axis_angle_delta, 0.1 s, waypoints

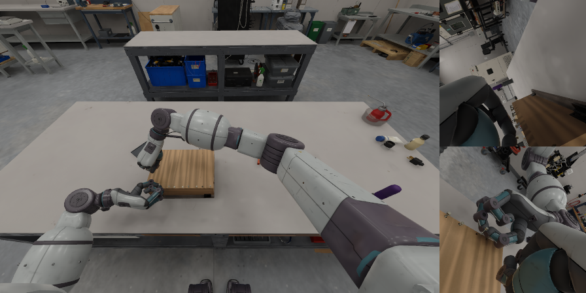R 543 322 131, 14 37 -92, -92 39 2, 0, tips 47 80 126, 30 52 79, 8 50 81. L 462 264 109, 80 -55 -24, 58 82 3, 0, tips 24 -51 132, 27 -67 136, 9 -54 85. Base. Head 0 50. Camera 174 0 712, 64 0 -77, 0 -100 0

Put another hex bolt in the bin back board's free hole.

right thumb: 0.0 0.1 0.0; index: 0.0 0.0 0.1; middle: 0.0 0.0 0.0
left position: -0.4 -0.2 -0.6; rotation: 0.05 0.95 0.32 0.4; thumb: 0.1 -0.2 -0.1; index: 0.0 0.1 -0.2; middle: 0.0 0.0 0.0
base: 0.0 0.0 0.0
head: -0.4 -0.4
